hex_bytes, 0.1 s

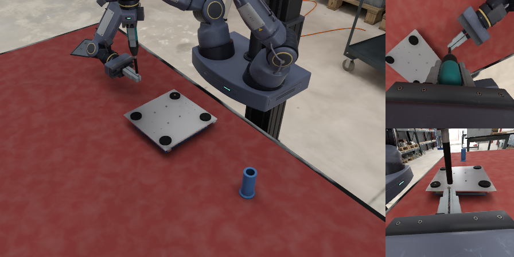R -208 778 1150, 76 16 -63, -64 0 -77, 2. L -203 617 1143, 0 100 0, -4 0 100, 35. Base. Camera 872, 0 67 74, 100 0 0

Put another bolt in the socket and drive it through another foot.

800800800800800800FF77E9801823800800800FD7800800800
